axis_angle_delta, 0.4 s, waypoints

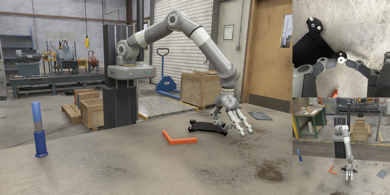R 667 250 40, -1 1 -100, 100 9 -1, 24, tips 0 -25 158, 30 124 157, 0 22 160, -30 124 158. Base. Camera 1361 -598 426, -85 48 -22, 49 87 0

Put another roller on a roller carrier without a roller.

position: -4.0 4.1 3.4; rotation: 0.03 -0.02 1.00 3.8; gripper: 2.8; thumb: 0.0 -0.2 0.0; index: 0.0 0.0 0.0; middle: 0.0 0.2 0.0; ring: 0.0 0.2 -0.1
base: 0.0 0.0 0.0
